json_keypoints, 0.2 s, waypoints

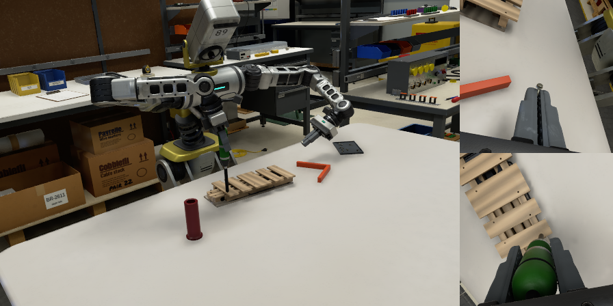R 379 -183 962, 11 24 -97, 91 -42 0, 31. L 315 263 840, -32 -78 -54, -94 22 25, 2. Base. Camera 1396 -961 1398, -74 58 -34, 63 77 -7
{"right": {"points": [366.2, -211.2, 1077.6, 355.7, -172.3, 961.7, 402.1, -193.6, 961.6]}, "left": {"points": [353.9, 356.2, 904.9, 305.0, 265.2, 842.9, 325.6, 260.5, 837.4]}, "base": [0.0, 0.0, 0.000]}

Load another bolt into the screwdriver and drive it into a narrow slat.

{"right": {"points": [366.1, -211.4, 1072.0, 360.8, -175.1, 955.9, 398.1, -192.3, 956.1]}, "left": {"points": [356.2, 331.9, 897.7, 299.3, 238.8, 846.8, 317.6, 232.0, 842.7]}, "base": [0.1, 0.0, 0.000]}
